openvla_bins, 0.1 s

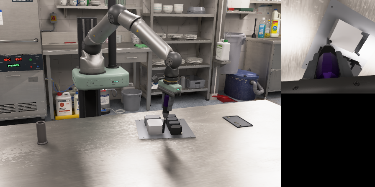R 122 62 1342, -9 93 35, -59 -34 73, 31. Base. Camera 595, 2 -96 -29

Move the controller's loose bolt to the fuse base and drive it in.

128 127 128 130 99 116 48 128 128 128
